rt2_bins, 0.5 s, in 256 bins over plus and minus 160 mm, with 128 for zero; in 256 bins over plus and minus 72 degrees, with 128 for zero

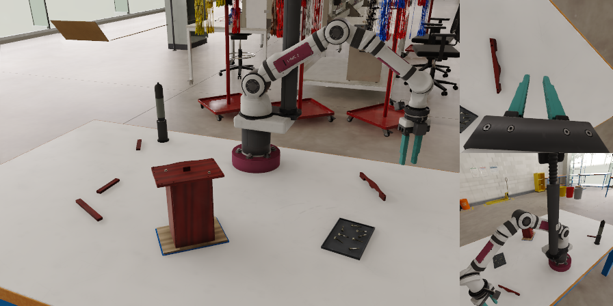R -27 491 81, 0 0 -100, -55 84 0, 28. Camera 1274 463 649, -83 -37 -41, -40 92 -2

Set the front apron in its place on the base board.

0 134 68 110 127 128 128 179
